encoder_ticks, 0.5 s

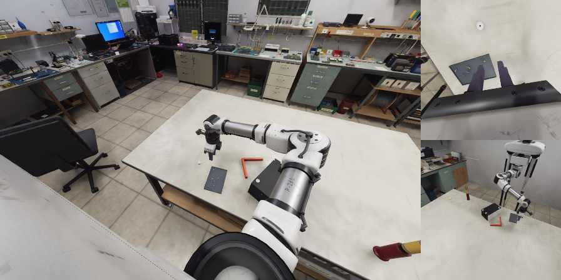R joints 20 95 -106 99 -88 74 -17, 699 238 99, 0 0 -100, 100 7 0, 30. Torso joints 682. Base. Head 25 45. Camera 244 35 716, 64 30 -71, 43 -90 0
2277,3126,843,3172,1050,2889,1859,30,682,0,0,2048,2336,2558

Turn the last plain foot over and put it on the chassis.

2149,3073,819,3087,1018,2867,1797,30,682,0,0,2048,2335,2558
